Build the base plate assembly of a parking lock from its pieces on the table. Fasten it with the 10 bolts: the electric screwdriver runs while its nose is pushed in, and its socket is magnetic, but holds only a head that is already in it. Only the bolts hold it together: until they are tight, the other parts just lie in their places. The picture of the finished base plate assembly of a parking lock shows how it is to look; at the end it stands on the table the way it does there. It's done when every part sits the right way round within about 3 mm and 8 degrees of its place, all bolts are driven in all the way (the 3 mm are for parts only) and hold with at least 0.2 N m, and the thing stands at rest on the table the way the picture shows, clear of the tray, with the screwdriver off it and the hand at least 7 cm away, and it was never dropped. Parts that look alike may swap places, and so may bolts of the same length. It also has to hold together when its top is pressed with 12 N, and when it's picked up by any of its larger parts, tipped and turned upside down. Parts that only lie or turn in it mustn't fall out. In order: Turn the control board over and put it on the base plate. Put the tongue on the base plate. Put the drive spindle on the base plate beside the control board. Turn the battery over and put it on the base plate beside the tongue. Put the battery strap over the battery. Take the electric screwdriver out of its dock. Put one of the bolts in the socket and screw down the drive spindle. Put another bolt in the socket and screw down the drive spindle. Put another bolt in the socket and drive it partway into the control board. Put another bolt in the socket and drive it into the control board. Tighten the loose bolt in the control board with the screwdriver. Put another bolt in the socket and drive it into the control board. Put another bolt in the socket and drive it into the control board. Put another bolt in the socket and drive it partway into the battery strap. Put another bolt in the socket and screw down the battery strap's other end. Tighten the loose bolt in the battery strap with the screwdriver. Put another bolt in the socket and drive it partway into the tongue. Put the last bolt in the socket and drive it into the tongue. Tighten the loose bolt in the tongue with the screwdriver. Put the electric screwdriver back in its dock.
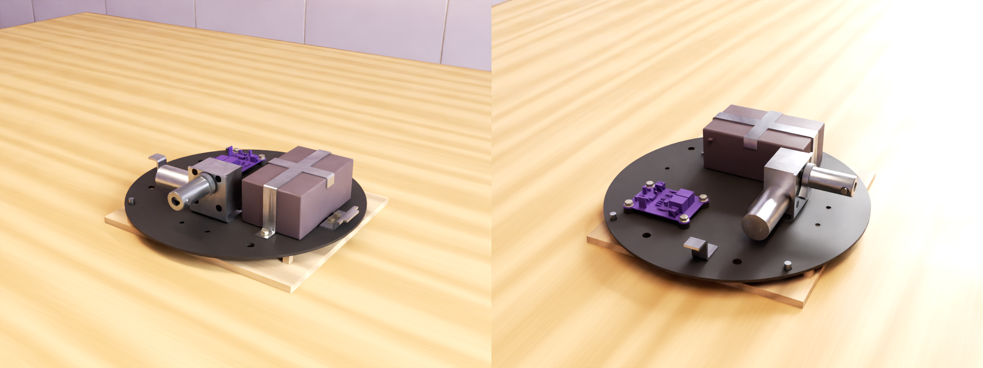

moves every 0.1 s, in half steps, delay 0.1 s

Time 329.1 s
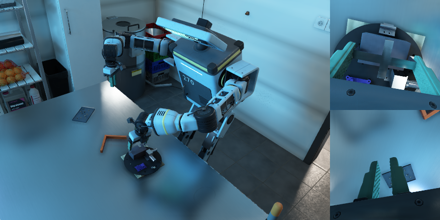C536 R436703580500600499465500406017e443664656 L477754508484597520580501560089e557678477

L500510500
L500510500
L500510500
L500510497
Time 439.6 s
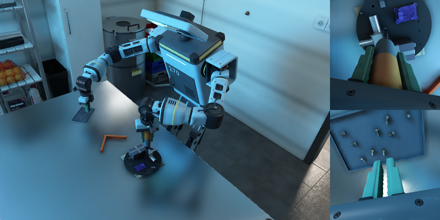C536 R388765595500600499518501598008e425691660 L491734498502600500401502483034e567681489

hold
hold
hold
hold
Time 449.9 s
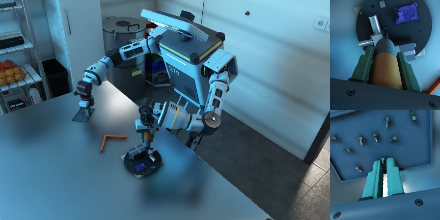C536 R388773595500600500518500598008e426695658 L491735498501600500401501483034e566697493

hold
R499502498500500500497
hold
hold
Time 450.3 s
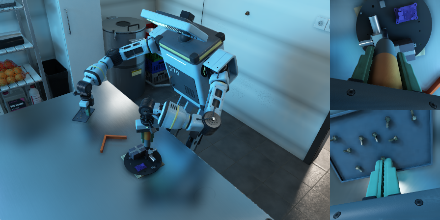C536 R388773595500600500518500598001e426695658 L491735498501600500401501483034e566697493

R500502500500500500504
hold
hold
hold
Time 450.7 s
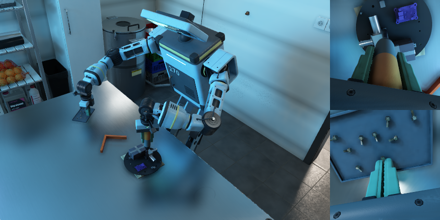C536 R388773595500600500518500598002e426695658 L491735498501600500401501483034e566697493

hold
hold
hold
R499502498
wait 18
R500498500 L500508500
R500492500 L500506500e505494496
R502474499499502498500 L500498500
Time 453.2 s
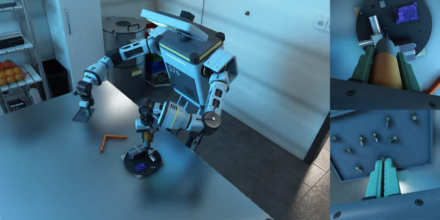C536 R388773595500600500518500598002e426695658 L491735498501600500401501483034e566697493

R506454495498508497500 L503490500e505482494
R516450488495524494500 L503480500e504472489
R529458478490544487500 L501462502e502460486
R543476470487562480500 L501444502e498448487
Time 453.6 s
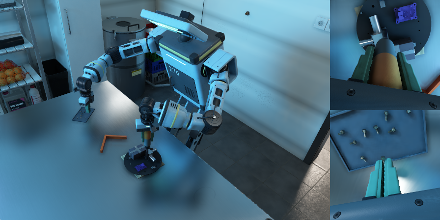C536 R389766594501600498523501597002e425692661 L491733498501600500401501483034e566693492

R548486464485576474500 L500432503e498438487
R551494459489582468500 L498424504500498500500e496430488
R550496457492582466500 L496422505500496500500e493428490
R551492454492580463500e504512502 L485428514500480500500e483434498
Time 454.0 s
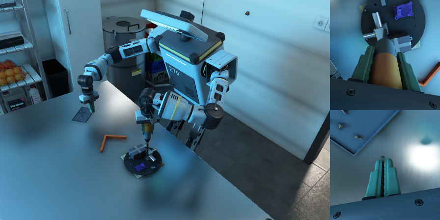C536 R399760586515597483572500569002e425694663 L491719498501600500402501483034e566680489

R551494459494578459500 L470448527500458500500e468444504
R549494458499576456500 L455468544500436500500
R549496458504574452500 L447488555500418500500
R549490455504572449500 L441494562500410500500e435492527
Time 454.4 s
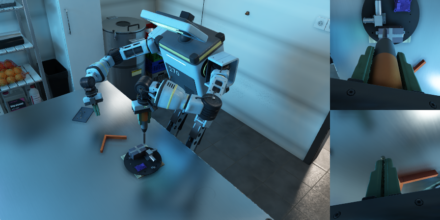C536 R410759576529590467595476518002e426698664 L486708504501600501411501454034e559669490

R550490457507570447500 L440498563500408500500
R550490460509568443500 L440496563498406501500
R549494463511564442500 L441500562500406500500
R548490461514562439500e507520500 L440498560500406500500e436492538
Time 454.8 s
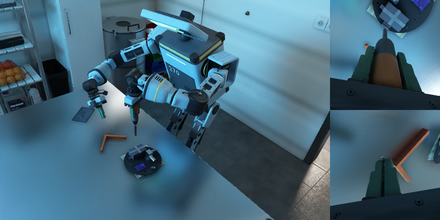C536 R421757567542578453574441469002e429702663 L473707518501600500460501408034e545668496

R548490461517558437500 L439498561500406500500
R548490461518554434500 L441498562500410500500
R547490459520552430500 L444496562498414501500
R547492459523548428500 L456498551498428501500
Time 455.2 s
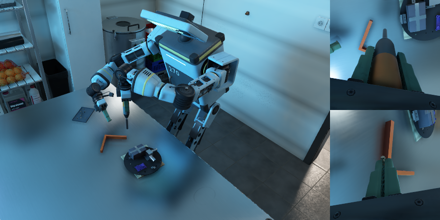C536 R431754558551562440519424438002e431707662 L460707531501600501529501404034e531667506

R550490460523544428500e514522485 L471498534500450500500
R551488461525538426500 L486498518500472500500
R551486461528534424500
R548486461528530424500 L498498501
